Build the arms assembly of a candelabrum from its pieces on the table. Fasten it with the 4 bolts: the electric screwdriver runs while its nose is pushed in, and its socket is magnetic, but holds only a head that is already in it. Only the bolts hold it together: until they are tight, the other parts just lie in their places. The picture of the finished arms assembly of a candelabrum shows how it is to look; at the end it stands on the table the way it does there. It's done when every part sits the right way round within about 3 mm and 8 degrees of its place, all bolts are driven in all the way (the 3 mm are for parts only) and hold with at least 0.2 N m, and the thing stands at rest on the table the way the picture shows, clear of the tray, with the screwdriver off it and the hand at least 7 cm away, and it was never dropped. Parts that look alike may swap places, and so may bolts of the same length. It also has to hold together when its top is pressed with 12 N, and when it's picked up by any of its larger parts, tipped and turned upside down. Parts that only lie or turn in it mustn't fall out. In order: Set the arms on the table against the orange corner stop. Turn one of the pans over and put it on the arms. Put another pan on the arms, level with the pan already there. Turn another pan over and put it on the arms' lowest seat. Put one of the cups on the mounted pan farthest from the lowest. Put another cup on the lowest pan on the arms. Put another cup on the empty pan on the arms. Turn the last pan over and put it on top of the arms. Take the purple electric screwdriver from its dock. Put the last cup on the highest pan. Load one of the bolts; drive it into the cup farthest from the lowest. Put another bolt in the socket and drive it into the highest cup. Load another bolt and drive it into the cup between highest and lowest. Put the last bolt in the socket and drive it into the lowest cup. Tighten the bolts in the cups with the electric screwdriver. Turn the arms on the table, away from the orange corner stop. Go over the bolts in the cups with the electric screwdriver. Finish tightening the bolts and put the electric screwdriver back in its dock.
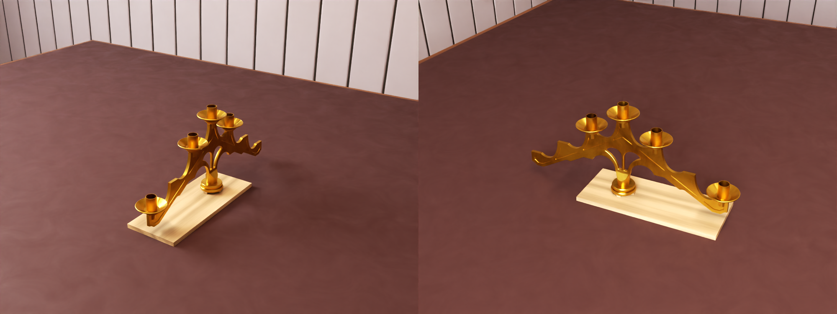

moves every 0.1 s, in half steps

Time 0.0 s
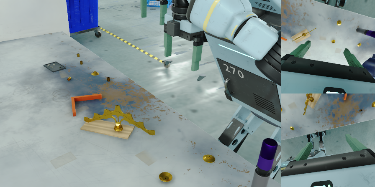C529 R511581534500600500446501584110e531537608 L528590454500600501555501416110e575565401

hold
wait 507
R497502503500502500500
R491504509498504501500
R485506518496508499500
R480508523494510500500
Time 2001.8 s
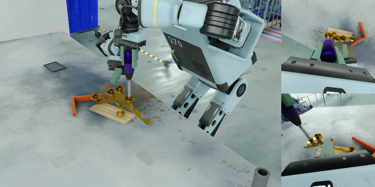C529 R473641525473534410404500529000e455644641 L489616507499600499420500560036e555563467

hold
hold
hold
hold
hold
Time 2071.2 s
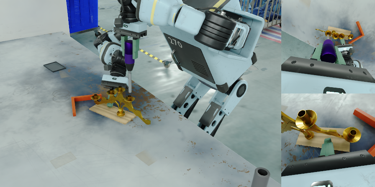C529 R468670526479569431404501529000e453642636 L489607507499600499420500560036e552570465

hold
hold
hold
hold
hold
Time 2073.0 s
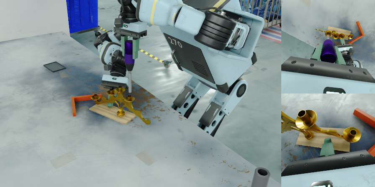C529 R468670526479569431404501529000e453642636 L489607507499600499420500560036e552570466

hold
hold
hold
hold
hold
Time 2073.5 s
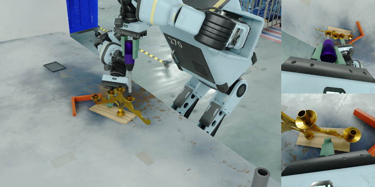C529 R468670526479569431404501529000e453642636 L489607507499600499420500560036e552570466

hold
hold
hold
hold
hold
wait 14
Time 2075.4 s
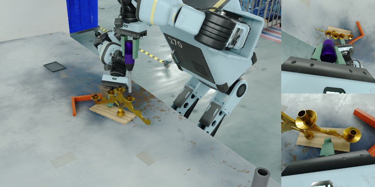C529 R468670526479569431404501529000e453642636 L489607507499600499420500560036e552570466

hold
hold
hold
hold
hold
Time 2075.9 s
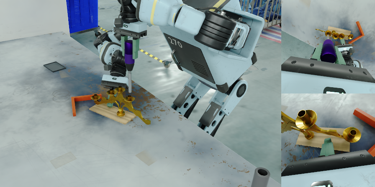C529 R468670526479570431404501529000e453642636 L489607507499600499420500560036e552570466

R499512503
R499508503
R499504503
R501500502
R500496500
R502494499
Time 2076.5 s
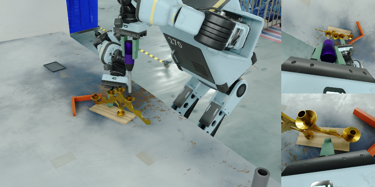C529 R468670526479571432405501530000e453642636 L489607507500600499420500560036e552570465

R502494499
hold
hold
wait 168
R502494499
R503486501498500501500
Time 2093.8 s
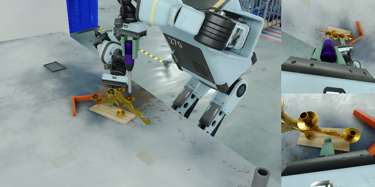C529 R468669526479571432405501530000e453641636 L489607507500600499420500560036e552570466

R506472504492500503500
R509460508487500504500
R516446511479500507500
R523436513472500509500e503506528
R520434508470500510500
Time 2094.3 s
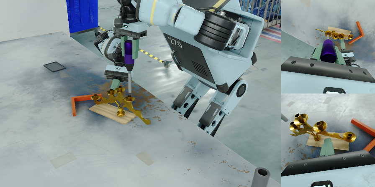C529 R471659528477561424404501529000e453642640 L489608507500600499420500560036e552570465

R513436500470500510500
R505442490474500511500
R498448482478500509500
R495458478483500506500
R494472483489500504500
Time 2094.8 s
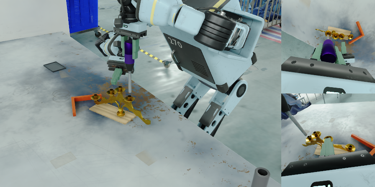C529 R473642526473537411404500529000e455644641 L489607507500600499420500560036e552570466

R497486491494500502500
hold
hold
hold
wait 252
Le506482504
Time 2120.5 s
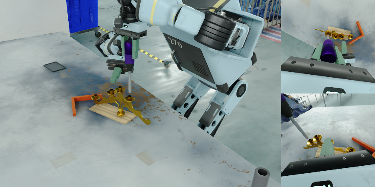C529 R472640525472535410404500529000e455644640 L489607507500600499420500560036e552570465

Re496494501 Le513460508
Le518450511
Le518450515
Le516452518
Le515452520
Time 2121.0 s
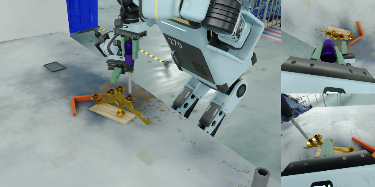C529 R472640525472535410404500529000e454644640 L489608507500600499420500560036e557558469

Le514452523
Le512454523
hold
hold
hold
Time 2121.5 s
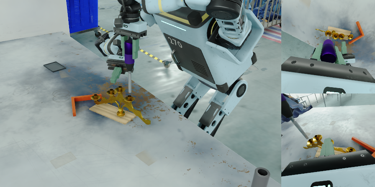C529 R472640525472535410404500529000e454644640 L489608507500600499420500560036e559549473

hold
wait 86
L500500500
L499502498
L499508498e496514493
L497512499
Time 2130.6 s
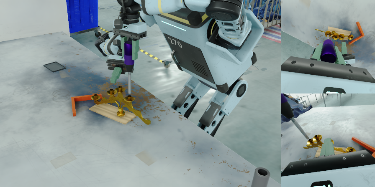C529 R472640525472535410404500529000e454644640 L489609507499600499420500560036e559551472

L497510499e493518492
L499506498
hold
hold
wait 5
L500500500
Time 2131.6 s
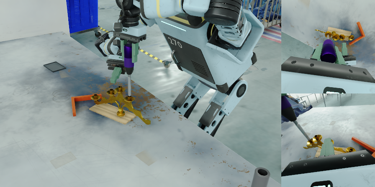C529 R472640525472535410404500529000e454644640 L489611507500600499420500560036e558554471

hold
L500500500
L502500499
L500500500
L498500501
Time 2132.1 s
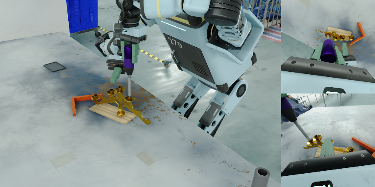C529 R472640525472535410404500529000e454644640 L489611507500600499420500560036e558554471

hold
L500500500
L502500499
hold
hold
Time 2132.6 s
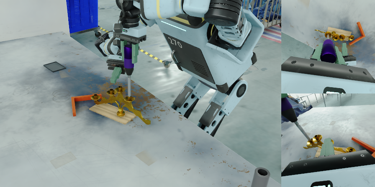C529 R472640525472535410404500529000e454644640 L489611507499600499420500560036e558554470

L500502500
hold
hold
L500504500
hold
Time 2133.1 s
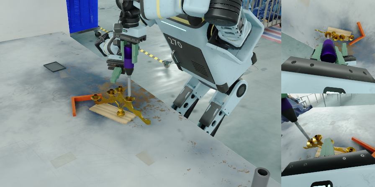C529 R472640525472535410404500529000e454644640 L489611507499600499420500560036e558554470

hold
L499504498
hold
L502506499
hold
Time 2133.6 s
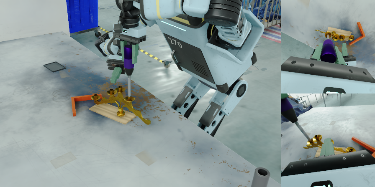C529 R472640525472535410404500529000e454644640 L489612507499600500420500560036e558554470

L500506500
hold
hold
hold
hold
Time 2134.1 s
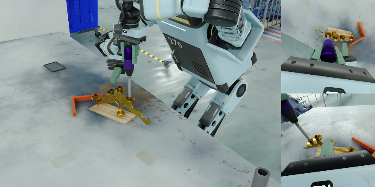C529 R472640525472535410404500529000e454644640 L489612507500600499420500560036e558554470

hold
hold
hold
hold
L500498500
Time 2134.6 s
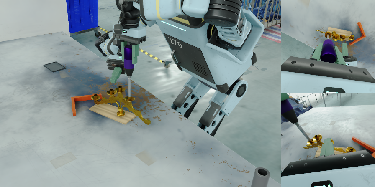C529 R472640525472535410404500529000e454644640 L489612507500600499420500560036e558554470

L500494500
hold
hold
hold
L498498501
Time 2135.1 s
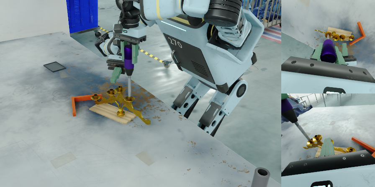C529 R472640525472535410404500529000e454644640 L489612507500600499420500560036e558554470

L500498500
hold
L500500500
hold
hold
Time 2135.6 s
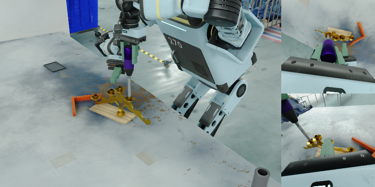C529 R472640525472535410404500529000e454644640 L489612507500600499420500560036e558554470

hold
hold
L502500499
hold
L500500500
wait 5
L500500500
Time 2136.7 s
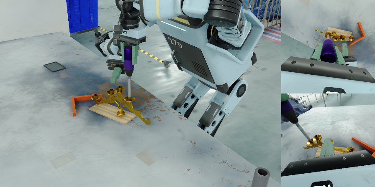C529 R472640525472535410404500529000e454644640 L489612506500600499420500560036e558555470

L500504500
L500506500
L500510500
L500512500
L500508500
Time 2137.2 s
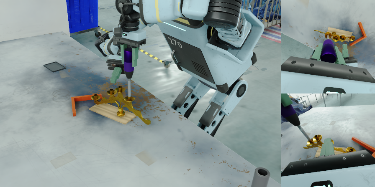C529 R472640525472535410404500529000e454644640 L489615506500600499420500560036e557556470

L500504500
hold
hold
hold
hold
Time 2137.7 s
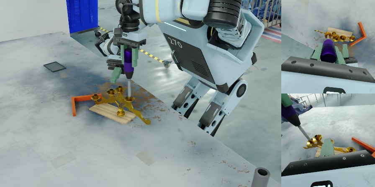C529 R472640525472535410404500529000e454644640 L489615506500600499420500560036e557556470

Le484564476
hold
hold
hold
L501504502
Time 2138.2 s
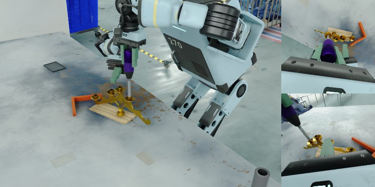C529 R472640525472534410404500529000e454644640 L489615506500600499420500560036e555564467

hold
hold
R498500501 L500504500
hold
hold
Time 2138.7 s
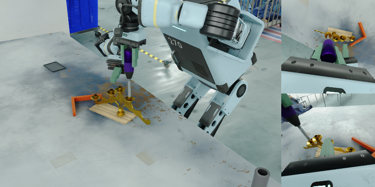C529 R472640525472535410404500529000e454644640 L489615507499600499420500560036e555564467

hold
hold
hold
hold
hold
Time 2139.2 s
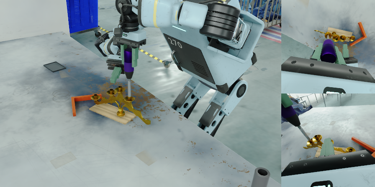C529 R472640525472535410404500529000e454644640 L489615507500600499420500560036e555564467

hold
hold
hold
hold
hold
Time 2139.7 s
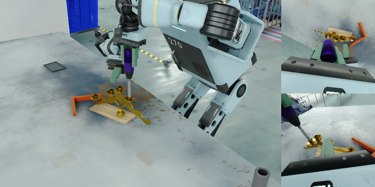C529 R472640525472535410404500529000e454644640 L489615507500600499420500560036e555564467

hold
hold
hold
hold
hold
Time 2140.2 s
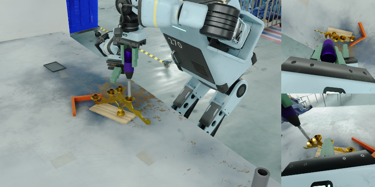C529 R472640525472535410404500529000e454644640 L489615507499600499420500560036e555564467

hold
hold
hold
hold
hold
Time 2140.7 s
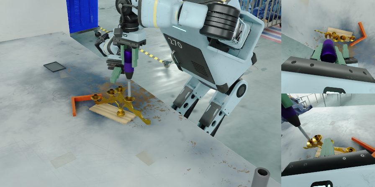C529 R472640525472535410404500529000e454644640 L489615507499600499420500560036e555564467

hold
hold
hold
hold
hold
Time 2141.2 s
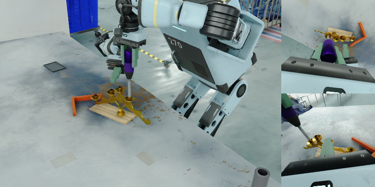C529 R472640525472535410404500529000e454644640 L489615507499600499420500560036e555564467

hold
hold
hold
hold
hold
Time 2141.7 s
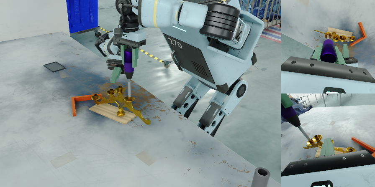C529 R472640525472535410404500529000e454644640 L489615507499600499420500560036e555564467

hold
hold
hold
hold
hold
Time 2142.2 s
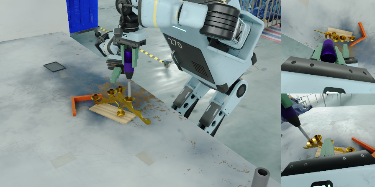C529 R472640525472535410404500529000e454644640 L489615507499600499420500560036e555564467

hold
hold
hold
hold
hold
